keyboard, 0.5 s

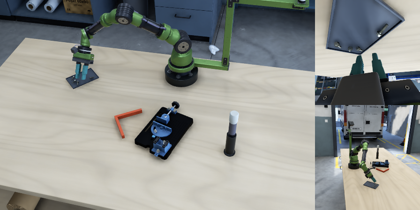R -455 1240 1495, -22 79 -57, 96 6 -28, 23. Camera 1287, -4 70 71, 100 5 0

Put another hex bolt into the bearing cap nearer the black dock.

> a43 f6 w49 k5 e6 l2
